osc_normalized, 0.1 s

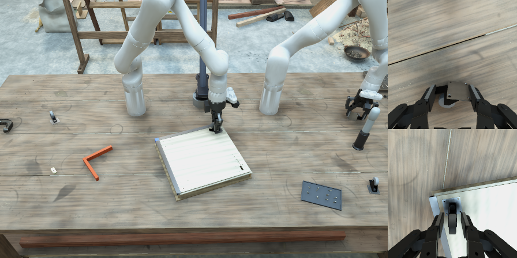R 252 50 844, 0 0 -100, 99 17 0, 32. L 142 732 792, 6 -7 -100, -29 -95 5, 60. Camera 1311 -56 1812, -73 1 -69, 1 100 0

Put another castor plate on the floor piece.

[-0.001, 0.001, 0.014, 0.000, 0.000, 0.000, 0.24, 0.000, 0.000, 0.012, 0.000, 0.000, 0.000, -0.17]
